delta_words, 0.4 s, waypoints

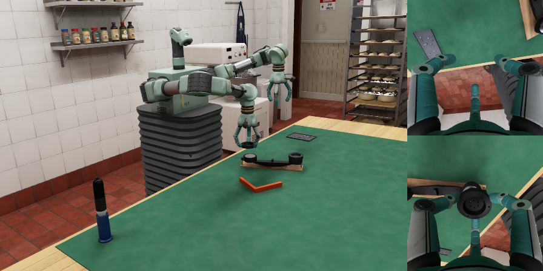R 182 552 1608, 0 100 0, -73 0 69, 59, tips 0 -40 146, 32 19 146, -31 19 146. L 368 401 1845, 0 100 0, -35 0 -94, 80, tips 0 48 147, 42 -24 147, -42 -24 147. Base. Camera 671, -1 30 95, 100 5 0

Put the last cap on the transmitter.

R right 2 away 4 tipaway 0 close 14t500516496i479489492m521489492 L right 4 down 2 away 4 cw 1 close 1t500500500i500500500m500500500
